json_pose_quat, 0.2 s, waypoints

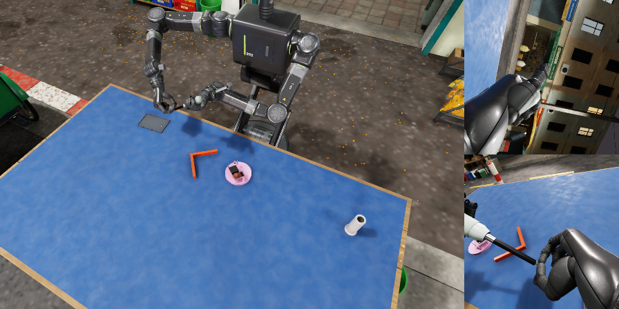R 479 -254 149, -8 75 -66, 99 1 -11, 0, tips 18 38 106, 20 51 108, 6 45 63, -10 43 56, -22 42 51. L 512 -132 327, 52 -42 75, -84 -41 35, 0, tips 65 -95 79, 22 -47 86, 5 -39 78, -11 -36 74, -29 -45 74. Base. Camera 1176 413 1065, -52 -27 -81, -45 89 -1
{"right": {"position": [0.479, -0.254, 0.149], "rotation": [0.325, -0.658, -0.630, -0.253], "gripper": 0.000, "thumb": [0.018, 0.038, 0.106], "index": [0.020, 0.051, 0.108], "middle": [0.006, 0.045, 0.063], "ring": [-0.010, 0.043, 0.056], "little": [-0.022, 0.042, 0.051]}, "left": {"position": [0.512, -0.132, 0.327], "rotation": [0.541, 0.354, -0.022, 0.763], "gripper": 0.000, "thumb": [0.065, -0.095, 0.079], "index": [0.022, -0.047, 0.086], "middle": [0.005, -0.039, 0.078], "ring": [-0.011, -0.036, 0.074], "little": [-0.029, -0.045, 0.074]}, "base": [0.000, 0.000, 0.000]}

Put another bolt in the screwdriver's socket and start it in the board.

{"right": {"thumb": [0.018, 0.044, 0.102], "index": [0.020, 0.046, 0.105]}, "left": {"position": [0.512, -0.132, 0.328], "rotation": [0.541, 0.354, -0.021, 0.762], "thumb": [0.064, -0.096, 0.080], "index": [0.022, -0.046, 0.081], "middle": [0.005, -0.039, 0.073], "ring": [-0.011, -0.036, 0.069], "little": [-0.029, -0.045, 0.073]}}
